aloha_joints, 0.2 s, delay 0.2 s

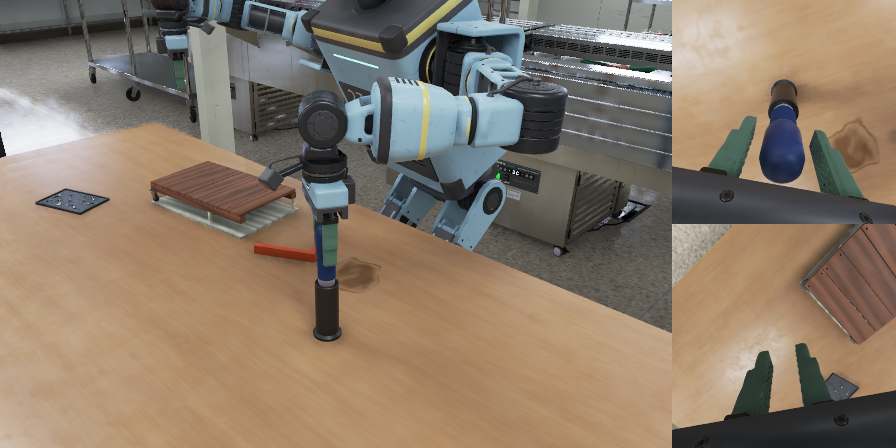R joints 137 73 -91 112 -79 103 -125, 435 -389 255, -1 0 -100, 24 97 0, 24. L joints 121 65 -90 96 -89 92 11, 512 408 161, 0 1 -100, -34 -94 -1, 54. Torso joints 382. Base. Camera 963 1119 619, -50 -75 -44, -83 55 0
[2.113, 1.135, -1.570, 1.684, -1.553, 1.607, 0.200, 0.49, 2.383, 1.269, -1.591, 1.957, -1.379, 1.794, -2.188, 0.22, 0.382, 0.000, 0.000, 0.000]

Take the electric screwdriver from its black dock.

[2.069, 1.141, -1.578, 1.687, -1.572, 1.555, 0.196, 0.49, 2.383, 1.269, -1.591, 1.957, -1.379, 1.794, -2.188, 0.22, 0.382, 0.000, 0.000, 0.000]
